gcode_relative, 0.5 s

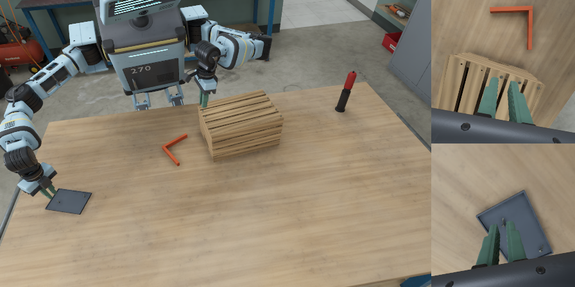R 583 -489 56, -1 0 -100, -73 68 1, 12. L 481 157 239, 2 -16 -99, -100 -9 0, 16. Base. Camera 1342 -26 931, -66 17 -73, 30 95 -4

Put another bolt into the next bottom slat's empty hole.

T1 G91 G1 X0.0 Y0.1 Z-19.2 A0.0 B0.1 C-5.3 S12.0
